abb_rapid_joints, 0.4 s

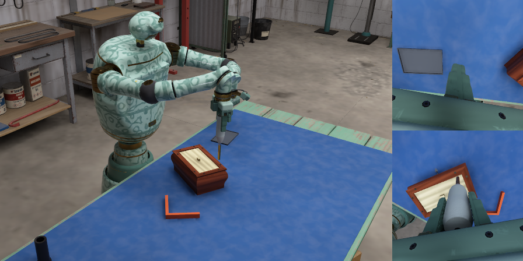R joints 105 14 -76 51 133 -132 33, 634 -143 286, 0 0 -100, 79 -61 0, 37. L joints 88 32 -75 98 124 -124 -76, 511 140 174, 0 0 -100, -7 -100 0, 0. Torso joints 271. Base. Camera 1438 -1550 1087, -49 74 -45, 83 56 2
T_ROB_R: MoveAbsJ [105.3,13.8,-75.8,50.8,132.7,-132.4,32.8], vmax, fine, tool0;
T_ROB_R: g_MoveTo 36.7;
T_ROB_L: MoveAbsJ [88.1,31.7,-74.7,98.1,124.3,-124.4,-76.2], vmax, fine, tool0;
T_ROB_L: g_MoveTo 0.0;
Set_torso [270.7];
Set_base [0.0,0.0,0.0];

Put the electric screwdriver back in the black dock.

T_ROB_R: MoveAbsJ [105.4,13.9,-75.7,50.7,132.9,-132.5,32.7], vmax, fine, tool0;
T_ROB_R: g_MoveTo 26.8;
T_ROB_L: MoveAbsJ [88.1,31.6,-74.8,98.0,124.3,-124.5,-76.2], vmax, fine, tool0;
Set_base [-6.9,-54.2,0.1];
